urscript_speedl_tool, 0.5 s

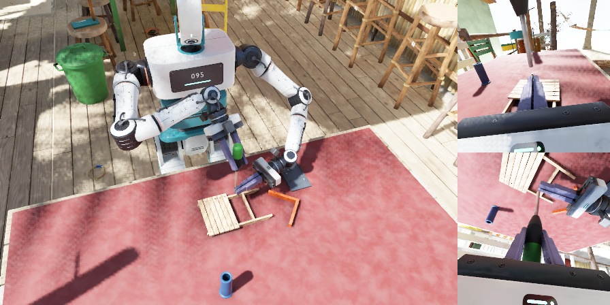R 50 911 824, 40 77 -50, 78 0 62, 35. L 51 1084 841, -83 13 -55, -55 0 83, 2. Base. Camera 1186, 1 72 69, 100 -1 0

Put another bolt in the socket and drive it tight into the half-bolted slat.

speedl(in_tool([0.016, 0.003, 0.017, 0.00, 0.00, 0.00]), a=5) # right
rq_move(255) # right
speedl(in_tool([0.000, 0.000, 0.000, 0.00, 0.00, 0.00]), a=5) # left
rq_move(254) # left
set_base([0.000, 0.000, 0.000])
